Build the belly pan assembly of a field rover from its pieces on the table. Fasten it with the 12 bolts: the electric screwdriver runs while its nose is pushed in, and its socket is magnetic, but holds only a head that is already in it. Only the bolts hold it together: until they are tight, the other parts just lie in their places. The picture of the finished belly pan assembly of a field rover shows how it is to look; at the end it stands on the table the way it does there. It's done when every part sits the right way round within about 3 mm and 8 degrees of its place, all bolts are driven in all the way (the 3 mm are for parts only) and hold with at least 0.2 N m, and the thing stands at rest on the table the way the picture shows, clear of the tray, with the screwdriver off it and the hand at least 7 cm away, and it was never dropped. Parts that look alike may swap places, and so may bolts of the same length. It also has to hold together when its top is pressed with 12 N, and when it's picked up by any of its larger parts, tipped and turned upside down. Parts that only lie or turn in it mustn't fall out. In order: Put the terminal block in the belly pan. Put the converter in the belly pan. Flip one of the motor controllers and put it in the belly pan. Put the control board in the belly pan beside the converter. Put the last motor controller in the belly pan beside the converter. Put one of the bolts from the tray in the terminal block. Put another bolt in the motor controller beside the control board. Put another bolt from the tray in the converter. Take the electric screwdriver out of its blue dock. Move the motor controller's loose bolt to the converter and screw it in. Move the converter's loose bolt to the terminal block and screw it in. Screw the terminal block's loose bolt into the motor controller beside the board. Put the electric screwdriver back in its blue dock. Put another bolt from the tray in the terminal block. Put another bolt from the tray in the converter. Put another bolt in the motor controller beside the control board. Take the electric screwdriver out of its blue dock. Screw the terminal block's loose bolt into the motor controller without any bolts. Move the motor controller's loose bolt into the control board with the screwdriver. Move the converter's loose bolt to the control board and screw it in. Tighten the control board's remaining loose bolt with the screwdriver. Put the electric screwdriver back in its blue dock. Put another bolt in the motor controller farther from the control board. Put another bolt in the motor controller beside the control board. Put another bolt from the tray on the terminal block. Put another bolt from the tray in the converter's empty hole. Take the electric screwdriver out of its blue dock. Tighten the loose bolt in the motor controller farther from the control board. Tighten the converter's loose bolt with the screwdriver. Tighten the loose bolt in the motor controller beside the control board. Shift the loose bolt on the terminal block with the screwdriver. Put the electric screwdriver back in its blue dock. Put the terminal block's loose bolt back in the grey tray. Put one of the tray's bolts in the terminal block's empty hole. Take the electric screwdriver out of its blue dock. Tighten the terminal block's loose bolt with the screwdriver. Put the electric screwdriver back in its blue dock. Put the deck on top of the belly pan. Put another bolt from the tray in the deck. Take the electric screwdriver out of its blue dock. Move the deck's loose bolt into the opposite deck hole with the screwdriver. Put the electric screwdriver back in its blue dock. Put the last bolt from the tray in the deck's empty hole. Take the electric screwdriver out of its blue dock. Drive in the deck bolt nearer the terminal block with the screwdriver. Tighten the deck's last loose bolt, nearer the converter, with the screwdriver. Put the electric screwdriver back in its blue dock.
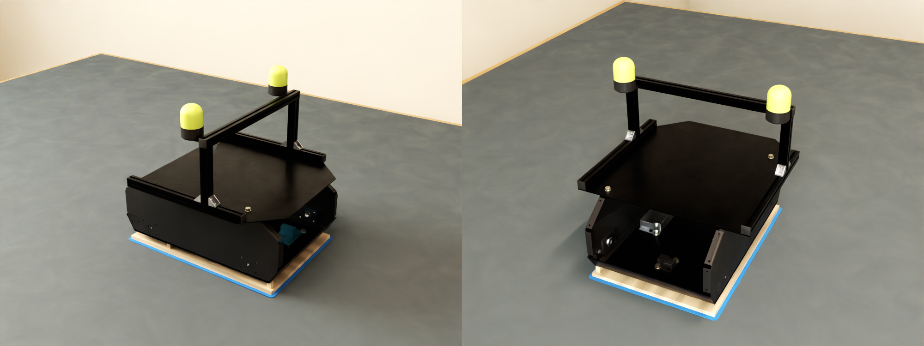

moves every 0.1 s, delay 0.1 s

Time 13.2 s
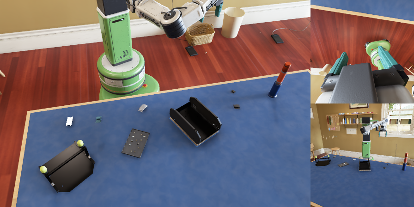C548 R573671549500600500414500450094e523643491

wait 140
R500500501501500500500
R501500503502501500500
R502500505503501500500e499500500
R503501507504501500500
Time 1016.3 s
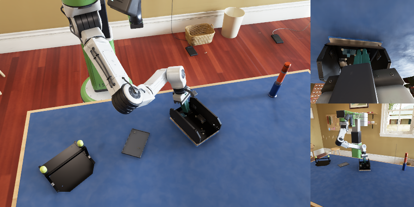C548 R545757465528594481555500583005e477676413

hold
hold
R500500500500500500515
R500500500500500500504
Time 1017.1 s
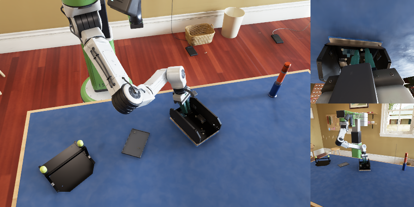C548 R545757465528594481555501583017e477676413

R500495500e502494498
hold
hold
hold
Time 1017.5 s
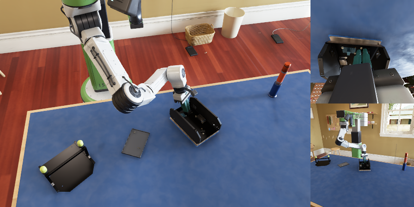C548 R546755464529594481555500583007e478675412

hold
hold
hold
R500499500
hold
hold
R500500500
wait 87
R500498500
R500487500
R501473500
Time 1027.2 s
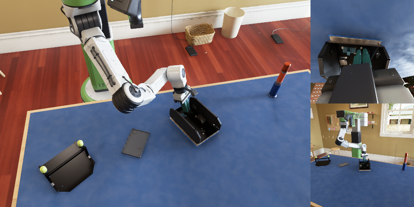C548 R546755464528594481555500583007e478674412

R500462500
R499456500
R499461500
R499472500
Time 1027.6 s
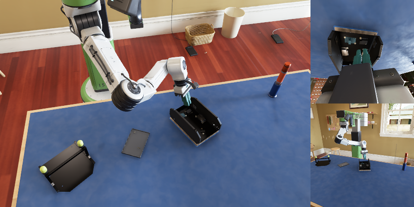C548 R545738465529594481555500583007e479665409

R499485500
hold
hold
hold
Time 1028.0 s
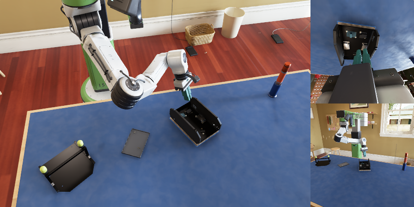C548 R545733464528594481555500583007e479663408

R500500500
hold
B499501500
B497504500
B495507500
B494510500
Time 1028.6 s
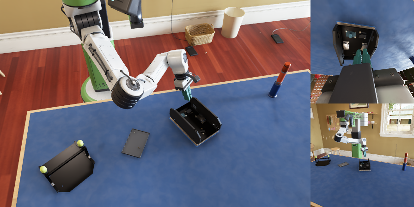C548 R546733465528594481555500583007e479663409

B492513500
B489515500
B487518500
B485521500
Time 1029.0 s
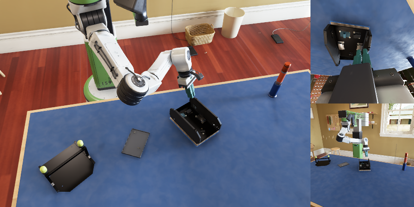C548 R551733471528594481555500583007e486663415

B484524500
B482526500
B480528500
B479530500
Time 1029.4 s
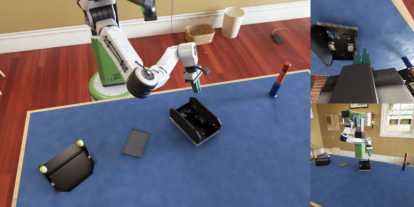C548 R559733479528594481555500583007e493663423

B478533500
B476535500
B475536500
B474537500
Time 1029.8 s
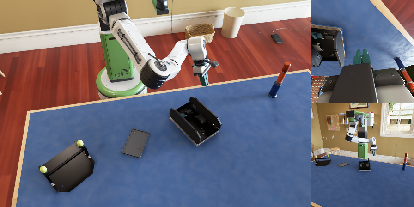C548 R572733492528594481555500583007e505663435

B473538500
B473540500
B472541500
B471541500
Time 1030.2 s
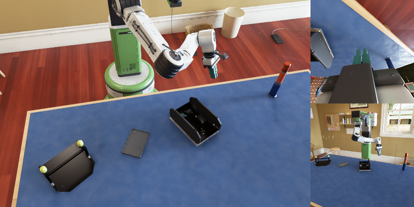C548 R588733509528594481555500583007e523663454

B471542500
B471542500
B471542501
B471542501
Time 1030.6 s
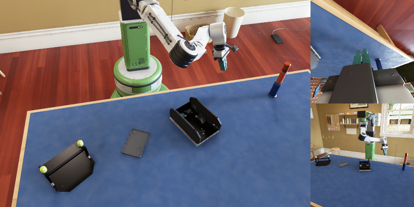C548 R604733525528594481555501583007e539663471

B471541500
B472541500
B473540500
B473539500
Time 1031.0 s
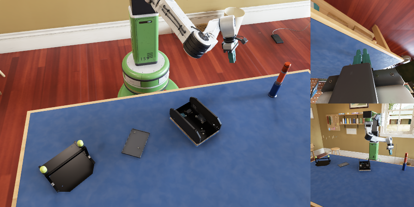C548 R620733542528594481555501583007e555663487

B474537500
B475536500
B476535500
B477533500
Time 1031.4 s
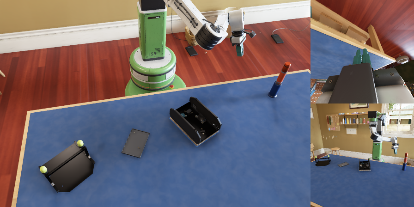C548 R632733555528594481555500583007e565663498

B479530500
B481528500
B482527500
B483524500
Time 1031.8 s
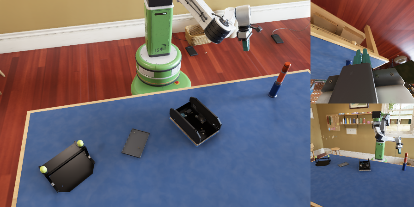C548 R645733568528594481555501583007e580663513

B485521500
B487519500
B489516500
B491513500
